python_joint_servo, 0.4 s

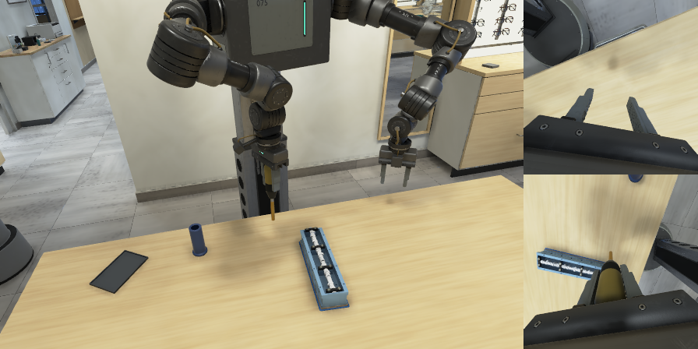R joints 87 23 -121 123 -64 -19 87, 378 -177 235, 0 0 -100, -98 -17 0, 34. L joints 69 36 -117 102 -54 -24 105, 401 267 116, 0 0 -100, 73 68 0, 60. Torso joints 933. Base. Camera 1123 -507 744, -80 32 -51, 41 91 -7
right.servo_j([1.519, 0.393, -2.108, 2.139, -1.109, -0.330, 1.510])
right.gripper.move(0.034)
left.servo_j([1.205, 0.634, -2.034, 1.788, -0.949, -0.427, 1.836])
left.gripper.move(0.060)
torso.move(0.933)
base.move(0.000, 0.000, 0.000)

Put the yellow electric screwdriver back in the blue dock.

right.servo_j([1.524, 0.647, -2.162, 2.287, -1.098, -0.423, 1.554])
right.gripper.move(0.025)
left.servo_j([1.193, 0.630, -2.036, 1.771, -0.936, -0.429, 1.824])
torso.move(0.939)
